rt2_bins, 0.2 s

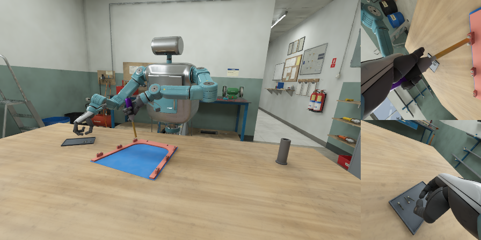R 627 -226 32, 14 26 -96, 91 -42 1, 0, tips 17 37 106, 19 57 108, 6 44 74. L 551 -24 159, 88 -22 -42, 36 89 28, 0, tips 66 -96 78, 21 -30 76, 5 -27 63. Base. Camera 1188 598 353, -89 -40 -24, -42 91 4

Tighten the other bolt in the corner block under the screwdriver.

0 128 128 128 128 128 128 255 128 128 128 128 128 128 128 128 128 135 140 135 103 129 128 254 128 128 128 128 128 128 128 128 128 128 128 128
